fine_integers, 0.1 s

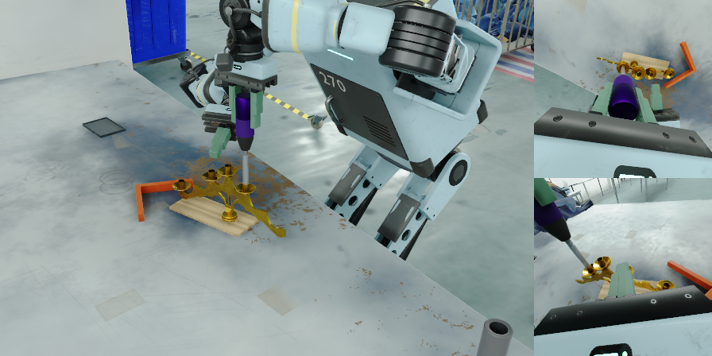R 489 27 899, 72 60 -34, 64 -76 0, 0. L 476 132 1009, 2 0 -100, 35 -94 0, 36. Base. Camera 1000 1012 1442, -48 -73 -48, -84 54 1
48879,2653,89877,-21569,-7890,-15071,0,47582,13247,100865,-30912,-5541,-261,3579,0,0,0

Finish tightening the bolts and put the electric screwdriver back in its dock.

48888,2653,89872,-21587,-7909,-15076,18,47570,13226,100793,-30937,-5498,-238,31,-20,1,1
